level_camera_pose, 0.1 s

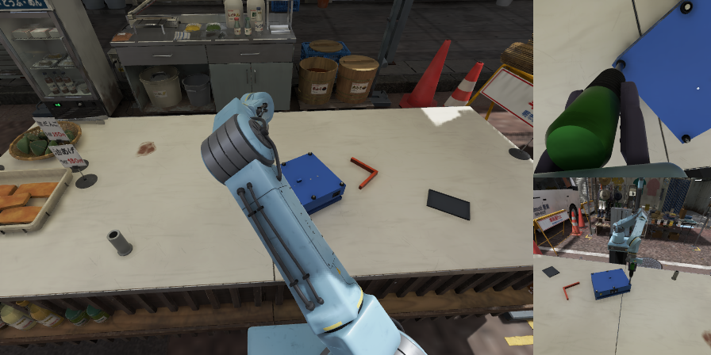R -28 559 702, 0 94 35, 100 1 -1, 30. Base. Camera 802, 0 72 70, 100 0 0
R493640426500594535600501499030 B500500500

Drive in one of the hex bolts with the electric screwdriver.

R492641425501594534600499500000
